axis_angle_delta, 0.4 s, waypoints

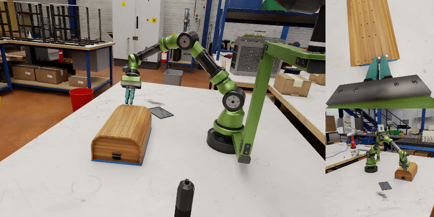R 472 -47 128, -6 55 -83, 99 10 0, 10. Camera 163 890 493, 14 -92 -37, -98 -18 7

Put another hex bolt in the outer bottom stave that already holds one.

position: -0.6 -3.1 1.9; rotation: -0.54 -0.84 -0.11 13.3; gripper: 1.3
